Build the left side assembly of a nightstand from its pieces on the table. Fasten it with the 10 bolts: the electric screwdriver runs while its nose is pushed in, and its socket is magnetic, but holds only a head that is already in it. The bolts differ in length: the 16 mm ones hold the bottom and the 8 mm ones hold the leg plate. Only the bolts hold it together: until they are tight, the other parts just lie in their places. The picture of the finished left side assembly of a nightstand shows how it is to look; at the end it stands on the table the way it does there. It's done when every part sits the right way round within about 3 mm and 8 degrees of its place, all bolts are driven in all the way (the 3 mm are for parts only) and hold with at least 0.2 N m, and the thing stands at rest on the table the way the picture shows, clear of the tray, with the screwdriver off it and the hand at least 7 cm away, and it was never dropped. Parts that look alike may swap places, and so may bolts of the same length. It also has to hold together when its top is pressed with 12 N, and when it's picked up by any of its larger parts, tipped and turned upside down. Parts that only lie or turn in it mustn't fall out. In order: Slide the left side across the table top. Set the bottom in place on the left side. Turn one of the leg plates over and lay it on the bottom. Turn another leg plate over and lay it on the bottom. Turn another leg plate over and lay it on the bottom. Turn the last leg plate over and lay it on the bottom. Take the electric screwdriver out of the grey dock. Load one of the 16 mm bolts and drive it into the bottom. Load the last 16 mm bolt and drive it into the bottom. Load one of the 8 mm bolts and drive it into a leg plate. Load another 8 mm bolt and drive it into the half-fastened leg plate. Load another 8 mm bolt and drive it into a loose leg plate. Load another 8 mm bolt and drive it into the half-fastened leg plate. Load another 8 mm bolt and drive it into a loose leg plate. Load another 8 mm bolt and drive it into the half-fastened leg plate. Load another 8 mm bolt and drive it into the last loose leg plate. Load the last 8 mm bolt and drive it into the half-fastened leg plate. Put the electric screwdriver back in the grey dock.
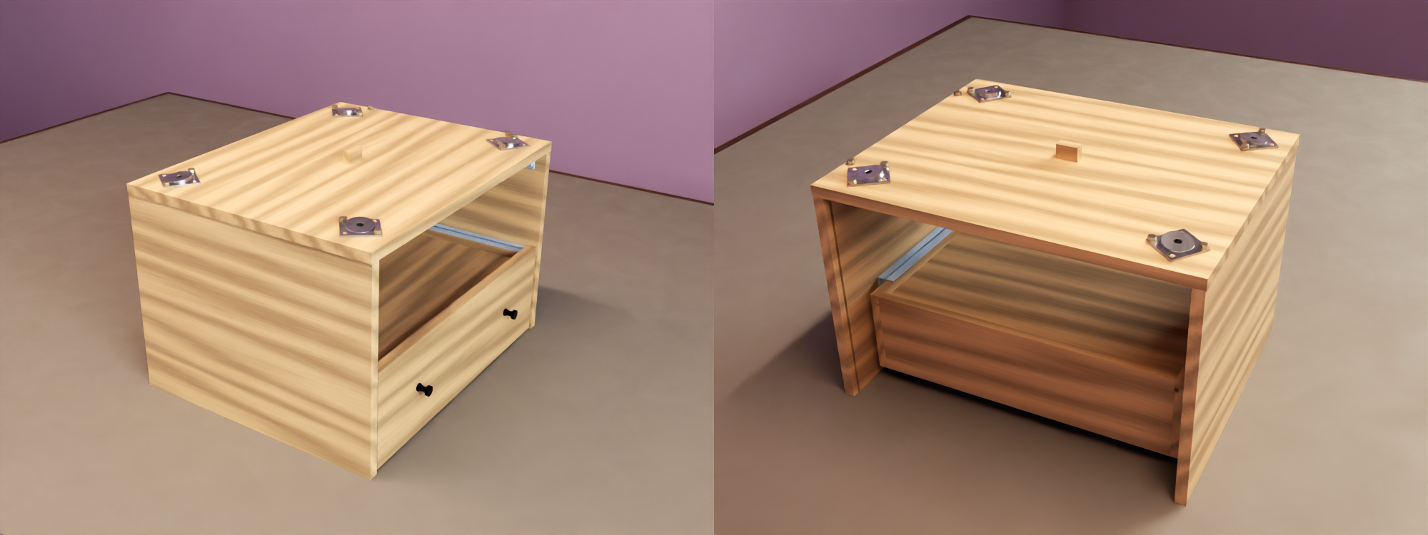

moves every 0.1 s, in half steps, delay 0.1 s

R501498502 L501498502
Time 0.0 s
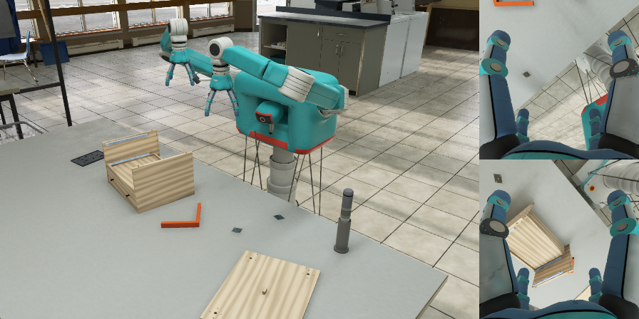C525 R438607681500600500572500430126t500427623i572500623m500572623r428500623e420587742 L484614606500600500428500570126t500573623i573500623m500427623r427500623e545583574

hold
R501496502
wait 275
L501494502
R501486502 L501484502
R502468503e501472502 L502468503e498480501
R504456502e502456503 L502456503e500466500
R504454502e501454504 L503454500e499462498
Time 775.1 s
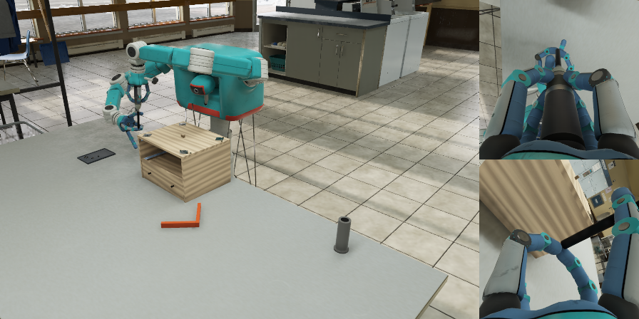C525 R387663682575512435438478424000t500494611i576500622m500505611r416500618e343639787 L390628679489599506533509406022t500516622i517500622m500480622r481500622e463579648

L502494503506438494500t499476484i466507474m495530480r537506470
R503494501 L502496503504456495500t499476484i466507474m495530480r537506471
L502496503503472498500t499476484i466507474m495530480r536506471
L501496502503486501500t499476484i466507474m495530480r537506471
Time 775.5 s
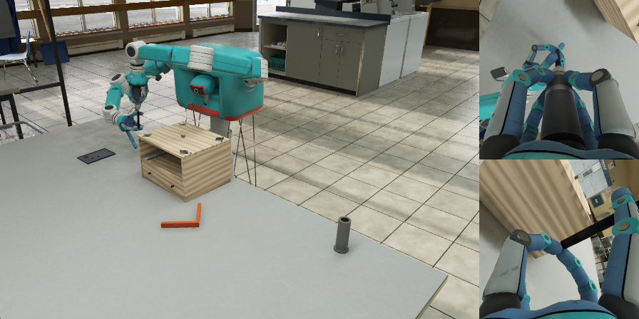C525 R387663682575512435438478424000t500494611i576500622m500505610r416500618e343639787 L390628680491599506573510432022t500516622i517500622m500480622r481500622e462577649

L501496502t499476484i466507474m495530480r537506471
Lt499476485i466507474m495530481r537506471
Lt499476484i466507474m495530480r537506471
Lt499476484i466507474m495530481r537506471
Lt499475483i466507474m495530480r537506471
Lt499475483i466507474m495530480r537506471
Lt499476484i466507474m495530481r537506471
R501496502 L501496502500510500500t499476484i466507474m495530481r537506471
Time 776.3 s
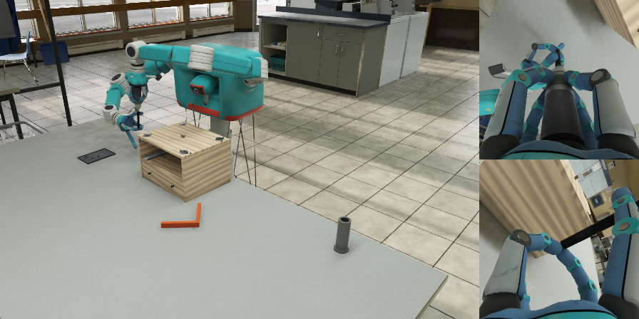C525 R387663682575512435438478424000t500494611i576500622m500505610r416500618e343639787 L390628680491599506575511435022t500516622i517500622m500480622r481500622e463577649

L501496502498536504500t499476484i466507474m495529481r537506471
L501496502494564506500t499475483i466507474m495530480r537507471
R503496501m500494496 L503496501493582507500t499475483i466507474m495530480r537506471
L503496501491588508500t499475483i466507474m495530480r537506471
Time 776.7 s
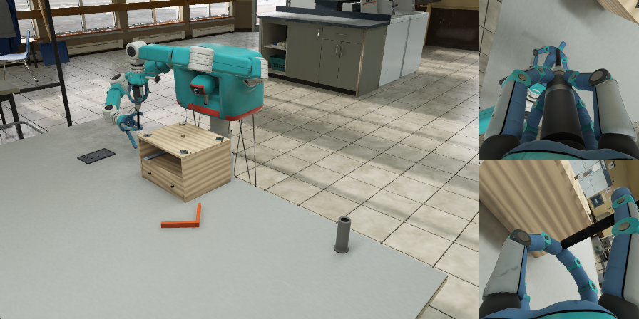C525 R387663682575512435438478424000t500494611i576500622m500505610r416500618e343639787 L390628679490599506549510413022t500516622i517500622m500480622r481500622e463578649

L501496502492590510500t499476484i466507474m495529480r537507471
Rt500504497 L501494502492592510500t499476484i466507474m495529481r537506471
L501496502491594508500t499476484i466507474m495529481r537506470
L501496502493586507500t499475483i466507474m495529480r537506470
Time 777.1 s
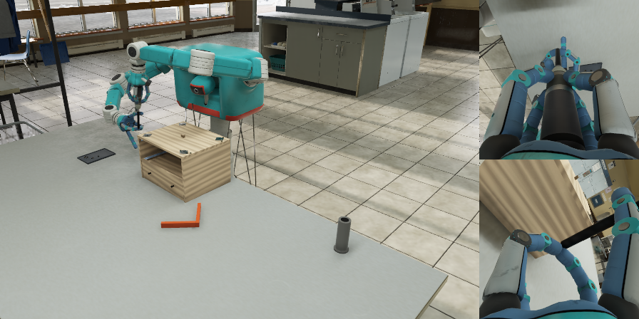C525 R387663682575512435438478424000t500495610i576500622m500504609r416500618e343639787 L390628679488599506483504402022t500516622i517500622m500480622r481500622e463581647

L499494503494564506500t499475483i466507474m495529480r537506470
R503494501 L501494502498540504500t499476484i466507474m495529481r537506470
L501496502499520503500t499476484i466507474m495529481r538506470
Rt500503498 Lt499475483i466507474m495529481r538506469
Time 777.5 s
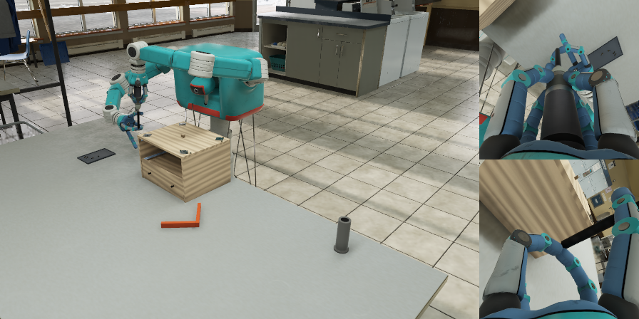C525 R387663682575512435438478424000t500495610i576500622m500504609r416500618e343639787 L390628679487599508444499417022t500516622i517500622m500480622r482500622e463582646

Ri501500499r499500499 Lt499475482i466507474m495530480r538506469
Rt500503498 Lt499475483i466507474m495530481r538506470
Ri500500499 Lt499476483i466507473m495530480r537506469
Ri499500500r498500499 Lt499476484i466507474m495530481r538506470
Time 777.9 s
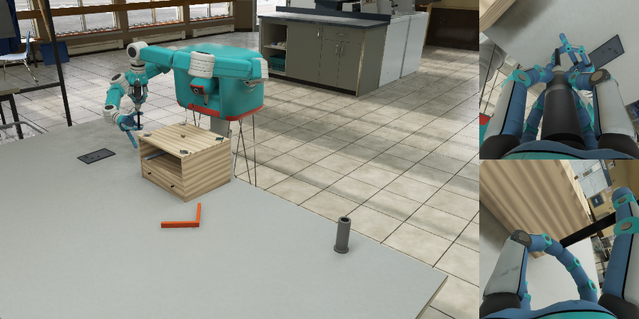C525 R387663682575512435438478424000t500496610i576500621m500504609r417500619e343639787 L390628679487599508443499418022t500515622i517500622m500480622r482500622e463583646

Rt500502499m500497498 Lt499476483i466507474m495530480r538506469
Ri502500500r496500497 Lt499475483i466507474m495530481r538506469
Rt500501500i505500498m500498499r496500497 Lt499475483i466507473m495530480r538506469
Ri506500497m500499500r495500497 Lt499476483i466507473m495530480r538506469
R501498502i507500496r494500496 Lt499476483i466507473m495530480r538506469
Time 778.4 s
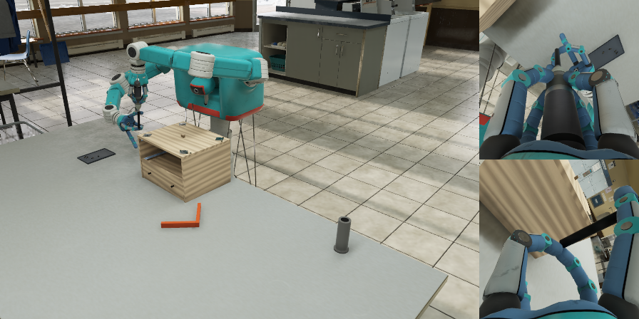C525 R387663682575512435438478424000t500495610i579500620m500504610r417500619e343639787 L390628679488599508443499418022t500515622i517500622m500480622r482500622e463583646

R501504502i507500496r494500495 Lt499476483i466507473m495530480r538506469
R501512502i506500497r495500496 Lt499476483i466507473m495530480r537506469
R499524503i505500497m500499500 Lt499476483i466507473m495530480r538506469
R498530504r496500497 Lt499476484i466507474m495530481r538506470
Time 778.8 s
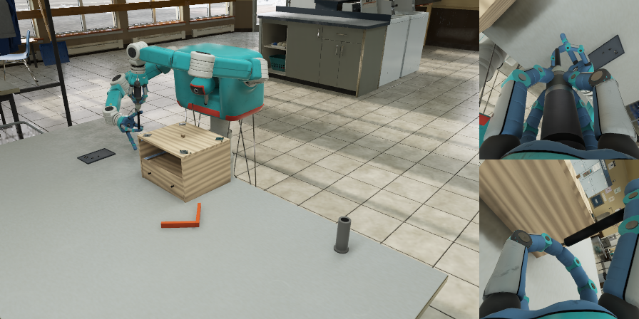C525 R387665682575512435438478424000t500495610i587500616m500504610r412500615e343640787 L390628679487599508443499418022t500516622i517500622m500480622r482500622e463583646

R498526504t500501500i503500498r496500497 Lt499476484i466507474m495530481r537506471
R499518503r496500497 Lt499476484i466507474m495530481r537506471
R499506503 Lt499476483i466507473m495530480r537506470
R499500503i501500499 Lt499476484i466507474m495530481r537506470
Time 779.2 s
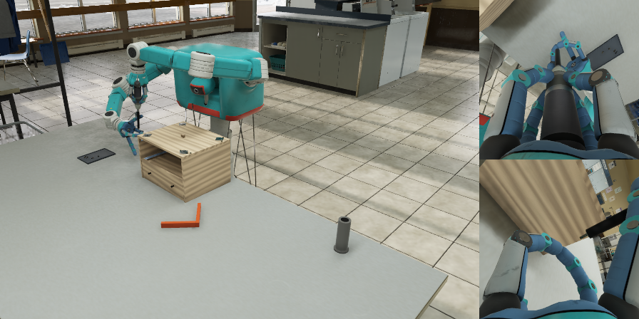C525 R386671682575512435438478424000t500495611i590500614m500504611r408500612e345643786 L390628679487599508443499418022t500516622i517500622m500480622r481500622e463583646

Rr499500499 Lt499476483i466507473m495530480r537506470
Lt499476483i466507473m495530480r537506470
Lt499476483i466507473m495530480r537506470
Lt499476483i466507473m495530480r537506470
Lt499476483i466507473m495530480r537506470
Ri501500500 Lt499476483i466507473m495530480r537506470
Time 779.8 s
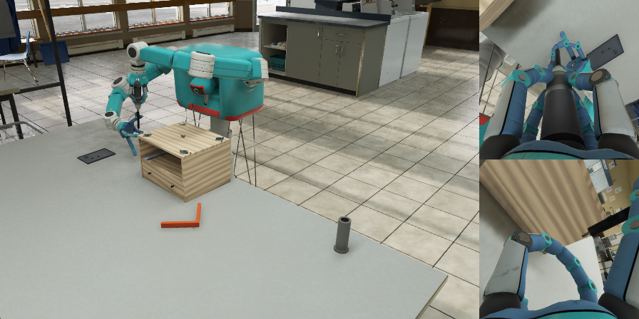C525 R386671682575512435438478424000t500495611i591500613m500504611r409500613e345643786 L390628679487599508443499418022t500515622i517500622m500480622r481500622e463583646

Lt499476483i466507473m495530480r537506470
Lt499476483i466507473m495530480r537506470
Ri501500499 Lt499476483i466507473m495530480r537506470
Lt499476483i466507473m495530480r537506470
Lt499476483i466507473m495530480r537506470
Ri499500500 Lt499476484i466507474m495530480r537506470
Lt499476484i466507474m495530480r537506470
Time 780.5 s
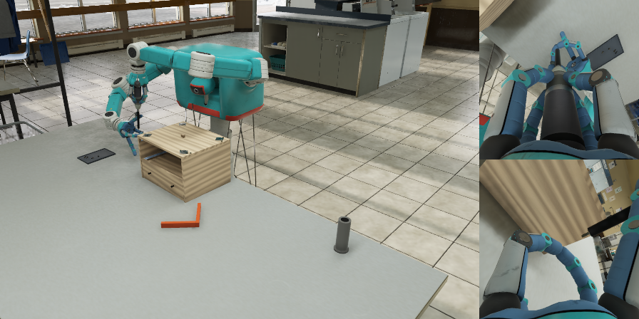C525 R386671682575512435438478424000t500495611i592500612m500504611r409500613e345643786 L390628679487599508443499418022t500515622i517500622m500480622r481500622e463583646

Lt499476483i466507473m495530480r537506470
Lt499476483i466507473m495530480r537506470
Lt499476483i466507473m495530480r537506470
Lt499476484i466507474m495530480r537506470
Lt499476484i466507474m495530480r537506470
Lt499476483i466507473m495530480r537506470
Lt499476483i466507473m495530480r537506470
Lt499476483i466507473m495530480r537506470
Lt499476484i466507474m495530480r537506470
Lt499476484i466507474m495530480r537506470
Lt499476483i466507473m495530480r537506470
Lt499476483i466507473m495530480r537506470
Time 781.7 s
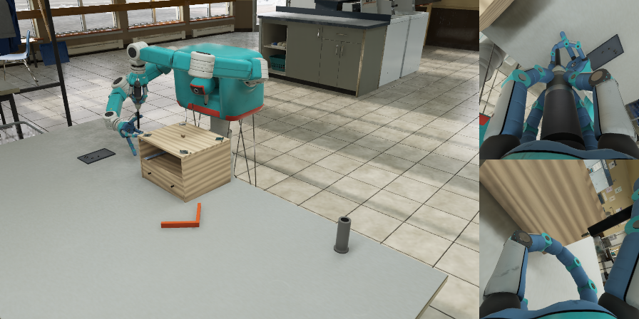C525 R386671682575512435438478424000t500495611i591500612m500504611r409500613e345643786 L390628679487599508443499418022t500515622i517500622m500480622r481500622e463583646

R498492504 Lt499476483i466507473m495530480r537506470
R492490510r497500498 Lt499476484i466507474m495530480r537506470
R477484520t500500499i501500500m500500499 L502492503t499476484i466507474m495530480r537506470
R465478530501500502500t500497499i502500499m500503500r497500497 L504490502t499476484i466507474m495530480r537506470
R450474537502500511500t500494500i504500497m500506501r497500497 L511484498499500498500t499476483i466507473m495530480r537506470
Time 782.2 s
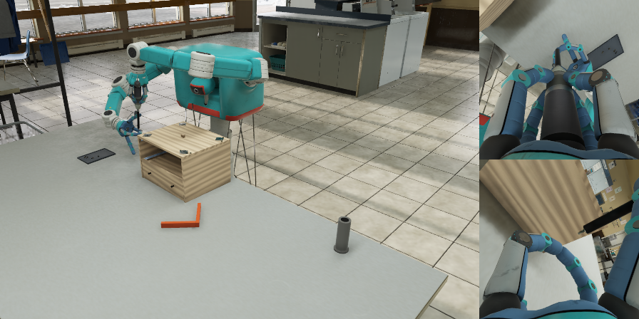C525 R383670684575512435438478424000t500495611i592500612m500505611r407500611e344642788 L390628679487599508443499418022t500515622i517500622m500480622r481500622e463583646

R440474539506498520500i504500497m500506501 L520476490t499476483i466507473m495530480r537506470
R432476535510494534500 L532466484499500498500t499476484i466507474m495530480r537506470
R428482528513492546500 L544460476t499476484i466507474m495530480r537506470
R427488519515490552500 L552460471499500498500t499476484i466507474m495530480r537506470
